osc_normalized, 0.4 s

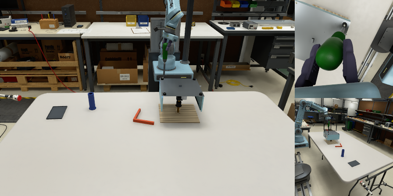R 522 -85 409, 18 -33 -93, -87 -49 0, 34. Base. Camera 1881 -244 811, -87 4 -49, 4 100 1

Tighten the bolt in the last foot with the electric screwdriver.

[0.002, -0.042, -0.039, 0.000, 0.000, 0.000, 0.99, 0.000, 0.000, 0.000]
